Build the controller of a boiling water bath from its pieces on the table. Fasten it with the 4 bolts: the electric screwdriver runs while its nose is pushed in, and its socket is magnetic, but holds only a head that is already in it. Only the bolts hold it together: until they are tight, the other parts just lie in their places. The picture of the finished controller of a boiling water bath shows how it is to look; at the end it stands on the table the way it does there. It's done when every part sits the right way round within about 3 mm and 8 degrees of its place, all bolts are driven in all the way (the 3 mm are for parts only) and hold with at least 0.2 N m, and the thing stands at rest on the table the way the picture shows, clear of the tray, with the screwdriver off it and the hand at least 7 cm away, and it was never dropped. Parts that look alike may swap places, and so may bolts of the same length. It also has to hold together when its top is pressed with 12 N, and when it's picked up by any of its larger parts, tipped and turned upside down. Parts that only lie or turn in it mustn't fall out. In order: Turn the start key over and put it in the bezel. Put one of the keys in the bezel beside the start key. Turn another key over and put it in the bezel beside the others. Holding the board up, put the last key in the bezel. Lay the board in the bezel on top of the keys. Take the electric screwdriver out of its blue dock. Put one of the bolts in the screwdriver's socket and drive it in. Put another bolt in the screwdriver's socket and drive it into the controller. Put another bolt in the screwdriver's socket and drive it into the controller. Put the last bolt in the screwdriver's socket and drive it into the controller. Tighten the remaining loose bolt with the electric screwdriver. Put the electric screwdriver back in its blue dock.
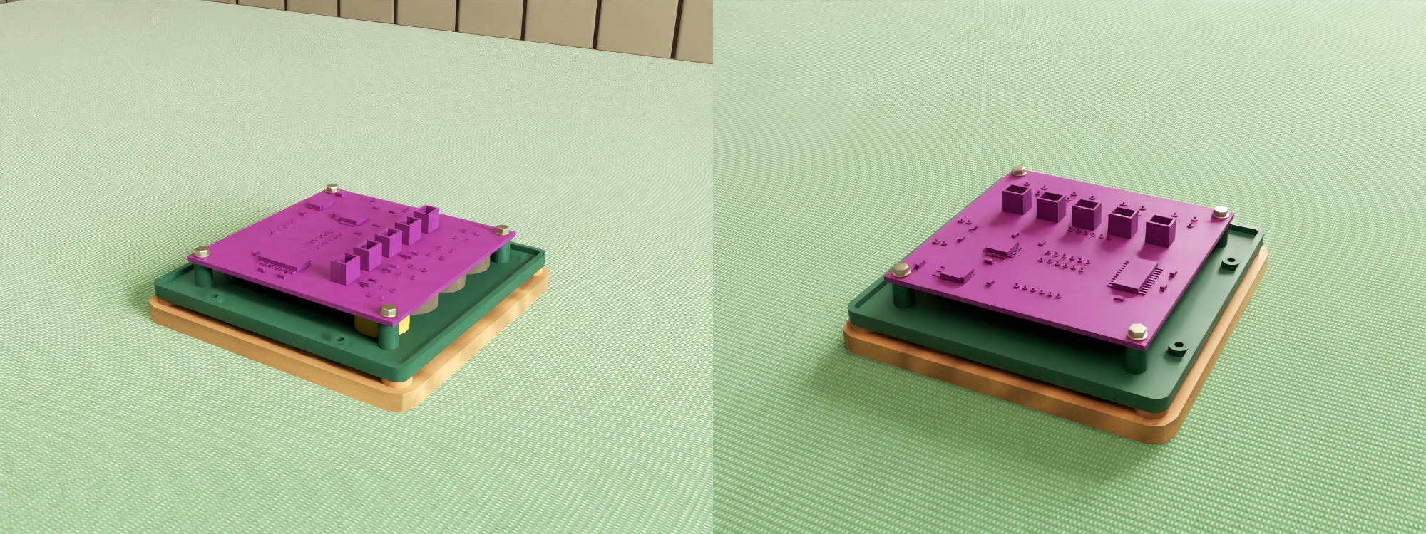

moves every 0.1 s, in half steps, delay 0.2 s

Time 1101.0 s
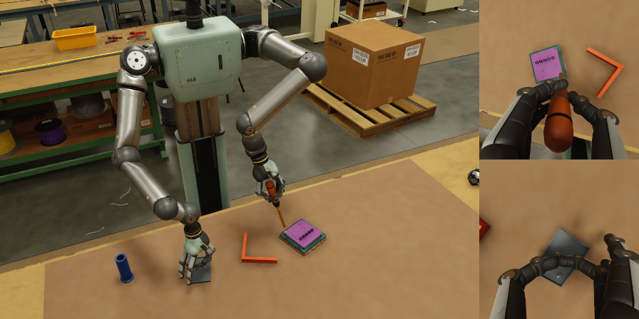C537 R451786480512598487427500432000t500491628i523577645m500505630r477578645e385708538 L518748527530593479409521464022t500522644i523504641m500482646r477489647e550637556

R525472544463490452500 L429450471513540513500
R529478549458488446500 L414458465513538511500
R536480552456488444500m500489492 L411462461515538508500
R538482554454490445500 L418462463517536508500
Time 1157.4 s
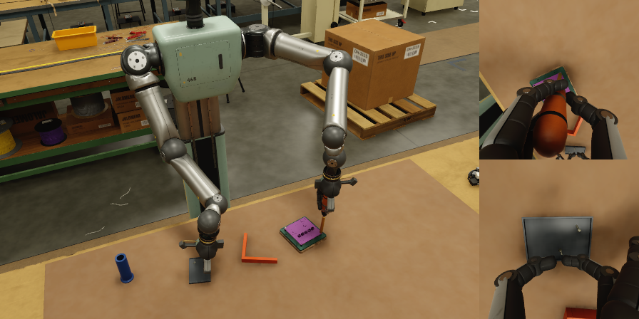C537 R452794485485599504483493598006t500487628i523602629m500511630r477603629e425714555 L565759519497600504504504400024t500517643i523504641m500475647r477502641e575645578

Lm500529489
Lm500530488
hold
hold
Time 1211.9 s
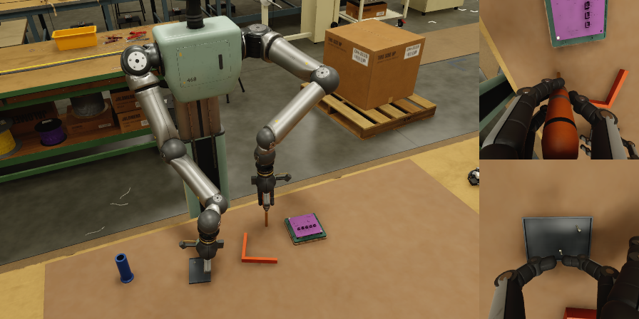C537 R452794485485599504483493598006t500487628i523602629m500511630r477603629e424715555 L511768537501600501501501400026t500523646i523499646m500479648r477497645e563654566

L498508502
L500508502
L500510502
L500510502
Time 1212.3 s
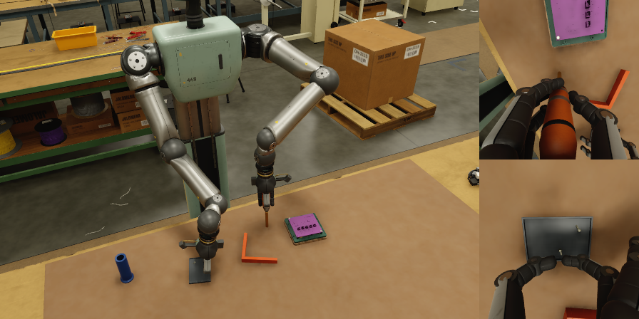C537 R452794485485599504483493598006t500487628i523602629m500511630r477603629e424715555 L510769537501600501501501400026t500523646i523498646m500479648r477497646e562655566

hold
hold
hold
hold
hold
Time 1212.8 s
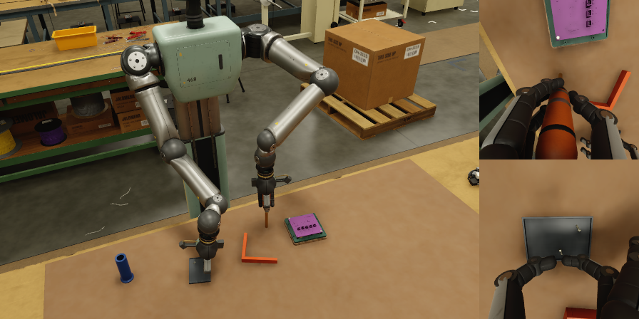C537 R452794485485599504483493598006t500487628i523602629m500511630r477603629e424715555 L511770537501600501501501400024t500522646i523498646m500480648r477497646e562656566

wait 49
Lt500496499
Li500499501m500508498r500499501
hold
Lm500507498
hold
hold
hold
hold
hold
hold
hold
hold
hold
hold
hold
hold
hold
hold
Li500500499m500508498
Lt500489496i500504498m500512497r500503498
Lt500481492i500508496m500516495r500508496
Lt500474489i500511495m500520493r500511495
Lt500476489i500508496m500521492
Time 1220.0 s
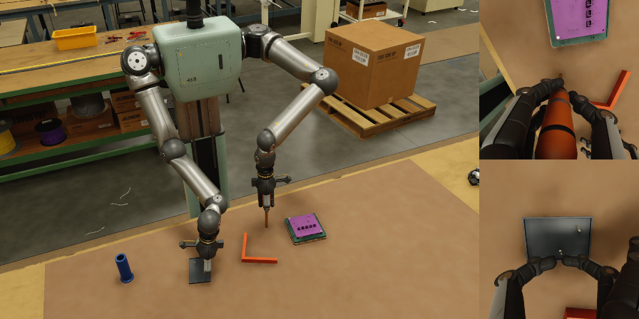C537 R452794485485599504483493598006t500487628i523602629m500511630r477603629e424715555 L511770537501600501501501400023t500521645i523499645m500480648r477497646e562656566

L500502500t500479491m500524491
Lm500528490
hold
hold
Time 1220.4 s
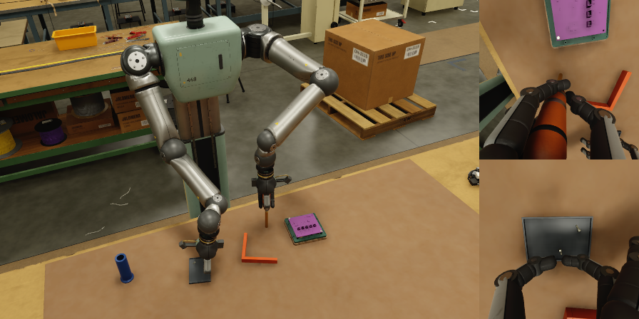C537 R452794485485599504483493598006t500487628i523602629m500511630r477603629e424715555 L511770537501600501501501400022t500517644i523508641m500477648r477507641e562656566

hold
Lm500528489
Li500500501
hold
hold
Li500501499
hold
Lm500529489
Lt500481492
Li500499500
hold
hold
hold
hold
hold
Li500500501
Lm500529488
hold
hold
hold
Lt500482492
hold
hold
hold
Lm500530488
hold
hold
hold
Li500499500m500530487
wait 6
Lt500482493
hold
hold
hold
hold
hold
Lm500530487
hold
hold
hold
hold
hold
Li500499501
hold
Lt500482493i500503498m500529487
hold
Lm500530487
Li500501500
Lt500482492i500499500
L498498502
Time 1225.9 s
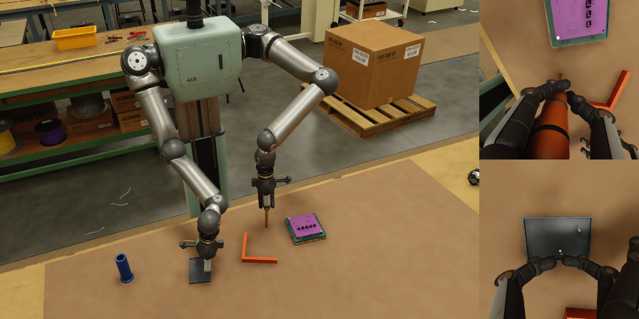C537 R452794485485599504483493598006t500487628i523602629m500511630r477603629e424715555 L511770537501600501501501400022t500518645i523508642m500478648r477507641e562656566

L500490502
L500478500i500500501
L500462496502500500500i500500501
L498450496504500500500
L495440492508500499500
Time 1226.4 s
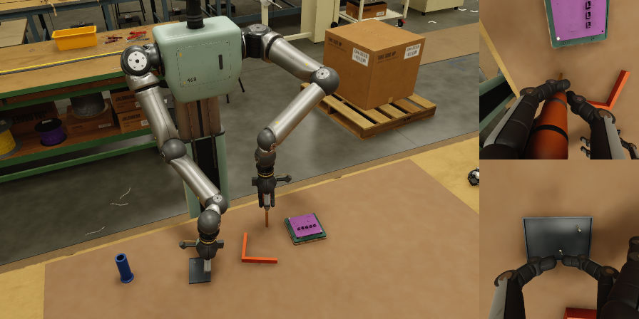C537 R452794485485599504483493598006t500487628i523602629m500511630r477603629e424715555 L511768537501600501501501400022t500518645i523507642m500478648r477507641e563655567

L495440490508500499500
L495452492506500499500i500499500
L498470498506500499500
L500484500
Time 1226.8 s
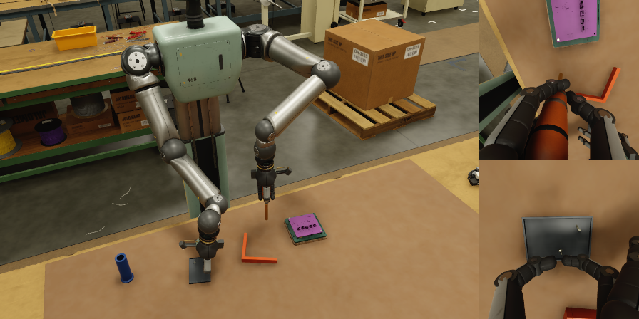C537 R452794485485599504483493598006t500487628i523602629m500511630r477603629e424715555 L510756535501600505501505400022t500518645i523507642m500478648r477507641e563648565

hold
L498498502
Li500499501
hold
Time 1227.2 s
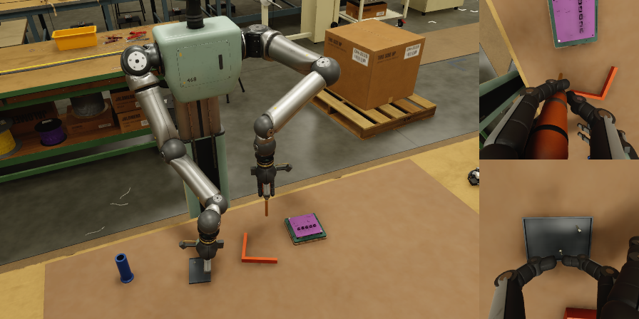C537 R452794485485599504483493598006t500487628i523602629m500511630r477603629e424715555 L511753534502600508501508400022t500518645i523506642m500478648r477507641e562646565

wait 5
Lt500482493
hold
hold
hold
hold
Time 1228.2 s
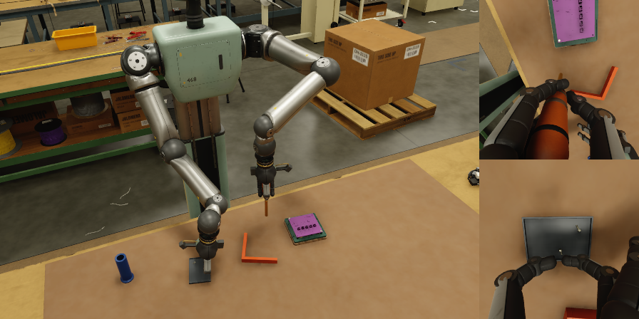C537 R452794485485599504483493598006t500487628i523602629m500511630r477603629e424715555 L510753534502600508501508400022t500518645i523506643m500478648r477507641e562646565

hold
hold
Li500499501
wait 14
Lt500482493
hold
hold
hold
hold
hold
hold
hold
hold
hold
R498500502
R498502504500502500500 Li500499500
R499506506
R497506506500502500500
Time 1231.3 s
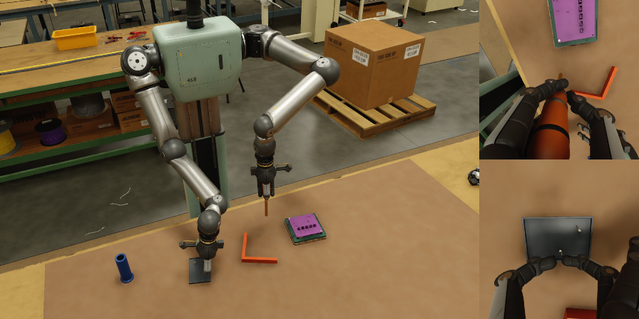C537 R452794485485599504483493598006t500487628i523602629m500511630r477603629e424715555 L510753534502600508501508400022t500518645i523505644m500478648r477507641e562646565

R497506506500502500500
R497506506
R497506506500502500500 Lm500529487
R496506504
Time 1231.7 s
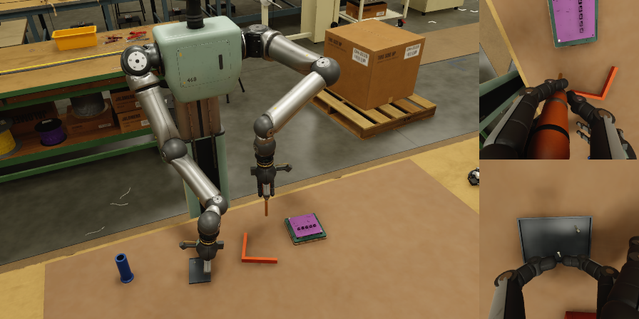C537 R452796486485599504485493599006t500487628i523602629m500511630r477603629e425715556 L510753534502600508501508400022t500518645i523504644m500478648r477507641e562646565

R498506502
R498506502
R498506502
R500504502
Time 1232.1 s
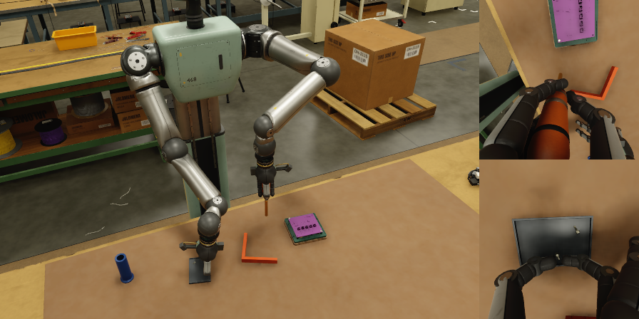C537 R452798486484599505486493599006t500487628i523602629m500511630r477603629e426715556 L510753535502600508501508400022t500518645i523504644m500478648r477507641e562646565

R500502502
R502502502
R502502502
R498498502t500499501
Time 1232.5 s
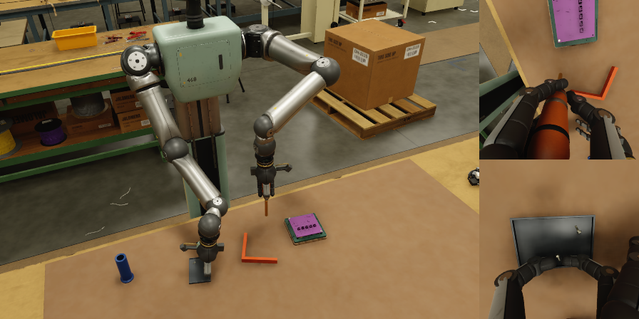C537 R452800486484599505486493599006t500487628i523602629m500511630r477603629e426714556 L510753535502600508501508400022t500518645i523504644m500478648r477507641e562646565

hold
hold
Li500499501
Rt500499502
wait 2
Rt500498502
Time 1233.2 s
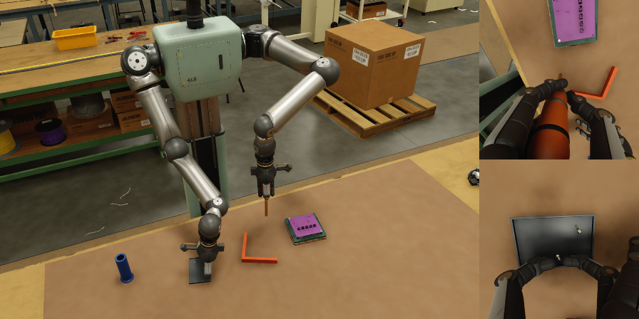C537 R452800486485599505486493599006t500487628i523602629m500511630r477603629e427714556 L510753535502600508501508400022t500518645i523504644m500478648r477507641e562646565

Li500501500
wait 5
Rt500497501
R496500500
R496502502
R496506502t500498502
Rt500498502
R496504504500500500500
Rt500502501m500497500 Li500500499
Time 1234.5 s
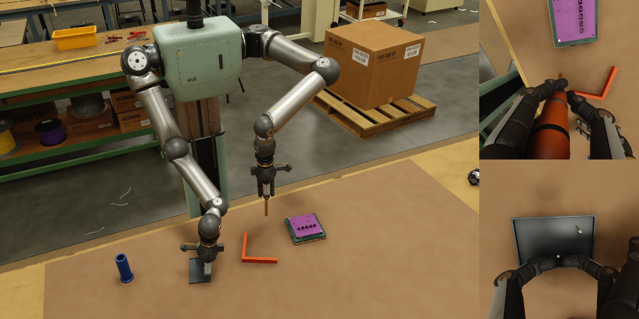C537 R452800486485599504486494599006t500487628i523602629m500511630r477603629e427714556 L510753535502600508501508400022t500518645i523504645m500478648r477507641e562646565

Rt500504501m500495500
R496504504
Rt500503501m500495500
Rt500503501
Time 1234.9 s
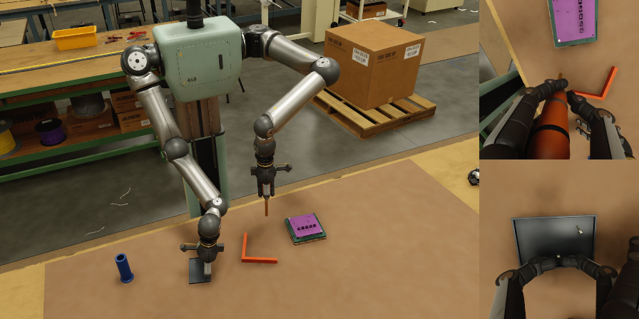C537 R452800486485599504486494599001t500490628i523602629m500508630r477603629e427714556 L510753534502600508501508400022t500518645i523504644m500478648r477507641e562646565

Rt500500501m500500501 Li500499501
Ri500498502m500498499r500498502
Rt500500499i500496504r500495505
Ri500495504m500497499r500494505
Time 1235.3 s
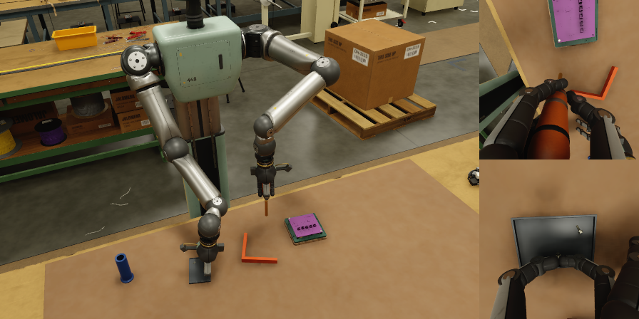C537 R452800486485599504486494599000t500491628i523602629m500506630r477603629e427714556 L510753535502600508501508400022t500518645i523504644m500478648r477507641e562646565

Rt500501500i500494505m500497499r500496503 Li500501500
R496500504t500503499m500494497r500499501
R498496502t500505498i500494505m500491495r500499500
R498490502t500507497i500493505m500489493r500498501
